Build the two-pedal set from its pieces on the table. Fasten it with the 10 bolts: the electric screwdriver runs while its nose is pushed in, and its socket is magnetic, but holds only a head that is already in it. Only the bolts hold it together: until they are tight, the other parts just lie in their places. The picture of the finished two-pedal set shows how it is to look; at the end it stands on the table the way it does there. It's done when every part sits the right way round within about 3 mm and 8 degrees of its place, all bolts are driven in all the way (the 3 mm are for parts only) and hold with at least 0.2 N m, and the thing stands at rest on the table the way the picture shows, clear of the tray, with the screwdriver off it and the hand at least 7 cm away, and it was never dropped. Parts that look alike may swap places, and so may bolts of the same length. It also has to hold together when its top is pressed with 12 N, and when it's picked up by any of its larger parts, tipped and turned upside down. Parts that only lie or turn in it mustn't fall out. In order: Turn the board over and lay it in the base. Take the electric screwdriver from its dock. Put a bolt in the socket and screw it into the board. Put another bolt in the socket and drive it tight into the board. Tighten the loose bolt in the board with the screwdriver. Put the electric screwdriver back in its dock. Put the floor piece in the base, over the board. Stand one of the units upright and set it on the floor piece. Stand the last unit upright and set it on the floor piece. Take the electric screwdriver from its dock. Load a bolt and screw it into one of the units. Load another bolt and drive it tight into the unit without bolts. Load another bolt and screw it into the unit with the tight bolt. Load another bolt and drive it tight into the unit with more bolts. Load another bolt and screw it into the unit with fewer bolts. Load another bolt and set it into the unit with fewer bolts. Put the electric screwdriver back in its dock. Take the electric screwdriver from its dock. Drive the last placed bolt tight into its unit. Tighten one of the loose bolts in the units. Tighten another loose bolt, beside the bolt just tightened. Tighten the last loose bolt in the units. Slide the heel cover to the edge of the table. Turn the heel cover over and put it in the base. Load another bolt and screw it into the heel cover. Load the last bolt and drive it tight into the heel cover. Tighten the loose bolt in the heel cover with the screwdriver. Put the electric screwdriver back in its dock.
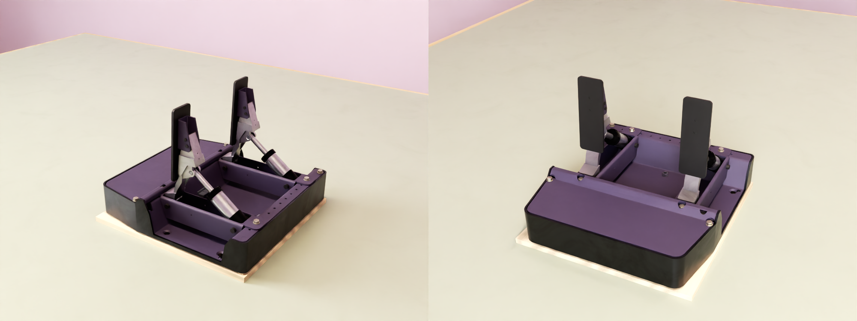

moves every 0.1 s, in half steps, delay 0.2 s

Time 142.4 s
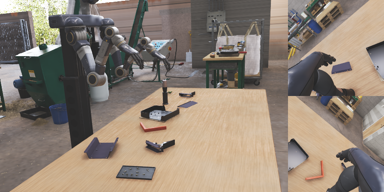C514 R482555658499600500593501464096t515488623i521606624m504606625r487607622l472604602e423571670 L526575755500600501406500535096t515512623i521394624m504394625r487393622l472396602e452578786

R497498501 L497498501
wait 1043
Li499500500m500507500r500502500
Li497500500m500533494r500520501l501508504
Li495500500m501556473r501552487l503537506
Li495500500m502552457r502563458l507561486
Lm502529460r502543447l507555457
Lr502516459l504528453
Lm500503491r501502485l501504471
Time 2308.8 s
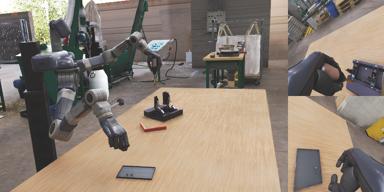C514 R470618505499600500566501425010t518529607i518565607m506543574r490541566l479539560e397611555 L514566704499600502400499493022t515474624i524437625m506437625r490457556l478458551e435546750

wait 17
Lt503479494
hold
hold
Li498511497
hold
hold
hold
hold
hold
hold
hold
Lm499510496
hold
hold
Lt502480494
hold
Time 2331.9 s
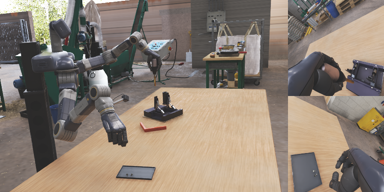C514 R472612505501600498548498412000t518537603i519558605m506543571r490541563l479539557e402611555 L514566704499600502400499493022t514474624i524437625m506437625r490457556l479458551e435546750

R508492507495558496500t499492504i499506505m500500504r500500502l500500502
R508502507495560496500t499492504i498507505r500499503
R510510508494560494500
R508514507494558494500r500500502l500500502e540490507
R508518507496558494500
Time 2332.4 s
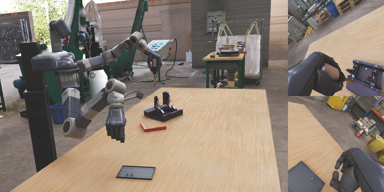C514 R474610506504600492495492400001t518536605i519559608m506543573r491540564l479539558e413609556 L514566704499600502400499493022t514474624i524437625m506437625r490457556l478458551e435546750

R508522507496558494500
R508530507496560494500r500500501
R509536505494560494500e566504542
R508546507494560494500e573512559
R509560511496558494500e563504551
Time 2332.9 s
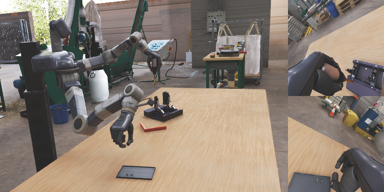C514 R477618507503599484438490422003t518534606i518560608m506543574r491540566l479539559e428608562 L514566704499600502400499493022t514474624i524437625m506437625r490457556l478458551e435546750

R507568509496554494500
R505570504496550494500
R504562501495542496500
R503546503497532497500
R501524503499516497500
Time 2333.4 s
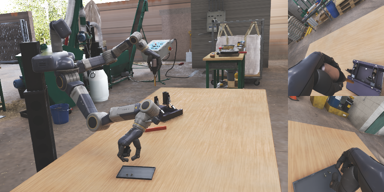C514 R479636509499598480408491461003t518534606i518560608m506543574r491540566l479539559e440606570 L514566704499600502400499493022t514474624i524437625m506437625r490457556l479458551e435546750

hold
hold
hold
hold
hold
hold
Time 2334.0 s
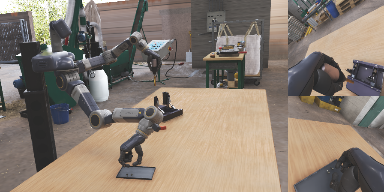C514 R480639509498598480406491468003t518534606i518560608m506543574r491540566l479539559e442605571 L514566704499600502400499493022t514474624i524437625m506437625r490457556l478458551e435546750

hold
hold
hold
hold
hold
hold
hold
hold
hold
hold
hold
hold
hold
hold
hold
hold
hold
hold
Lt502479494
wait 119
R499502497500502500500
R498508493
R499516489500504500500
R498522487
R498522487499504497500
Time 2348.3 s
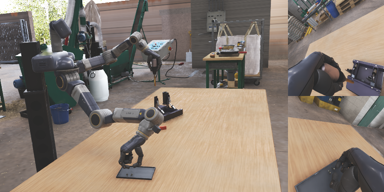C514 R480641507497598480405491469003t518534606i518560608m506543574r491540566l479539559e443603570 L514566704499600502400499493022t514474624i524437625m506437625r490457556l478458551e435546750

R498518489
R498516495500502500500
R496514501
R497510501
R497508501
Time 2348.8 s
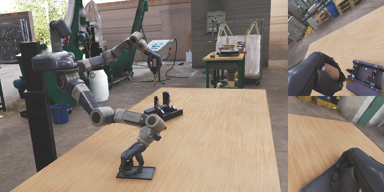C514 R480647505497598480404491472003t518534606i518560608m506543574r491540566l479539559e444601569 L514566704499600502400499493022t514474624i524437625m506437625r490457556l479458551e435546750

hold
Rt500499502
hold
Rt500498502
hold
Rt500497503
hold
Rt499497503
Rt500499501i500499499
Rt500502500i500497499m500500499r500500499l500500499
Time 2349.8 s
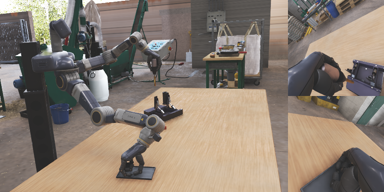C514 R480647505498598479404492472002t518535605i518560608m506543574r491540566l479539559e445600569 L514566704499600502400499493022t514474624i524437625m506437625r490457556l478458551e435546750

Rt500503499i500496498m500500497r500500497l500500497
Rt500503499l501500497
Rt500503500i500497499m500500497r500500497
Rm500500497r500500497l501501497
Ri500498500m500500497
Rt500501501i500498500m500500497r499500497
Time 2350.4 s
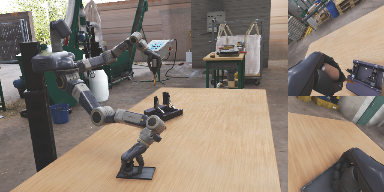C514 R480648505498598480404492472000t518539603i519556606m506543570r491540563l480539556e445600569 L514566704499600502400499493022t514474624i524437625m506437625r490457556l478458551e435546750

Rm500500497r499500497l500500498
Rt500501501i500498500m500500497l500500498
Rt500501501m500500497r500501498
Rt500502500i500498499r500501498l500501499
Rm500501498
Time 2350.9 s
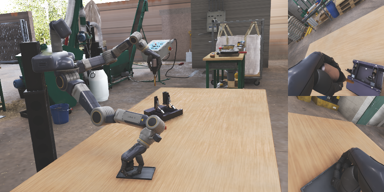C514 R480648505497598480404492472000t518540604i519554606m506543566r490540558l479540553e445600569 L514566704499600502400499493022t514474624i524437625m506437625r490457556l478458551e435546750

Rr500501499l500501499
Rr500501499l500501499
Rm500501499
Rr500501499
Rr500502499 Lt501479494
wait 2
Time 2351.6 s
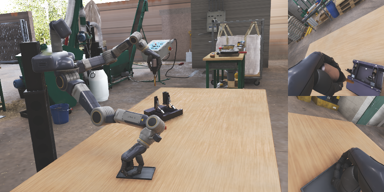C514 R480648505497598480404492472000t518540604i519554606m506545563r490542556l478542551e445600569 L514566704499600502400499493022t514474624i524437625m506437625r490457556l479458551e435546750

Lt502479494
R495500502t500501501i500498500m500500501r499500501
R497498503i500499500l500500501 Lt503479494
R497496501m500499502r500499502
R497494501m500499502l500499502
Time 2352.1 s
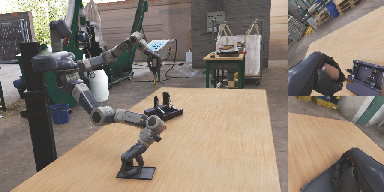C514 R480648505497598480404492472000t518540604i519554607m506545563r490543556l478542551e444600569 L514566704499600502400499493022t513474624i524437625m506437625r490457556l479458551e435546750

R497490501m500499503r500499502l501499502
R496486501
R495482502m500500502
R497482503r500500501l500500501
Rm500500501
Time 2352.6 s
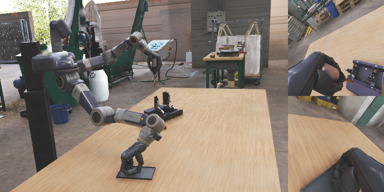C514 R480645505497598480404491472000t518540605i519554607m507544566r490542559l479541553e444601569 L514566704499600502400499493022t514474624i524437625m506437625r490457556l479458551e435546750

R497494501
hold
Rm500500501
hold
Rr500500501
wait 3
Ri500499500
hold
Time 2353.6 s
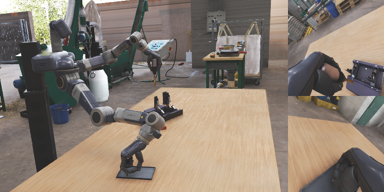C514 R480644505497598480405491472000t518540605i519554607m507544568r490542560l478541554e444600569 L514566704499600502400499493022t514474624i524437625m506437625r490457556l479458551e435546750

hold
hold
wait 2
Lt503479494
hold
hold
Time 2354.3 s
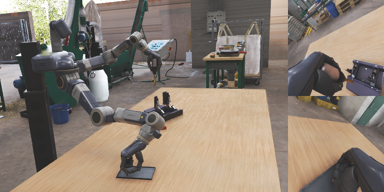C514 R480644505497598480405491472000t518540605i519554607m507544568r490542561l478541554e444600569 L514566704499600502400499493022t514474624i524437625m506437625r490457556l479458551e435546750

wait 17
Rt500502499
hold
hold
Lm500510496
hold
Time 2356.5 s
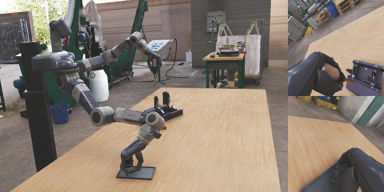C514 R480644505497598480405491472000t518541605i519554608m507544568r490542561l478541554e444600569 L514566704499600502400499493022t514474624i524437625m506437625r490457556l478458551e435546750

hold
hold
hold
Lt503479494
hold
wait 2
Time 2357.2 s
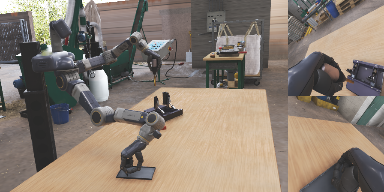C514 R480644505497598480405491472000t518541605i519554608m507544568r490542561l478541554e444600569 L514566704499600502400499493022t514474624i524437625m506437625r490457556l478458551e435546750

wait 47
Lm500510495
hold
hold
Li498510497
hold
hold
hold
hold
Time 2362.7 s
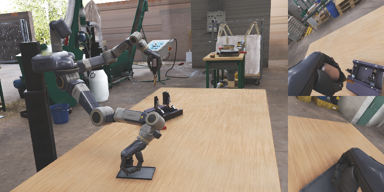C514 R480644505497598480405491472000t518541605i519554608m507544568r490542561l478541554e444600569 L514566704499600502400499493022t514474624i524437625m507437625r490457556l479458551e435546750

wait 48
Lt503479494
hold
hold
hold
hold
hold
hold
hold
hold
hold
hold
hold
hold
hold
hold
hold
hold
hold
hold
hold
hold
hold
hold
hold
hold
hold
Lt502479494
hold
hold
hold
hold
hold
hold
hold
hold
hold
hold
Lt501479493
hold
hold
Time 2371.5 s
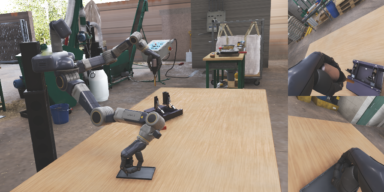C514 R480644505497598480405491472000t518541605i519554608m507544568r490542561l478541554e444600569 L514566704499600502400499493022t515474624i524437626m507437625r490457556l479458551e435546750

hold
Lt502479494
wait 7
Lt503479494
hold
hold
hold
hold
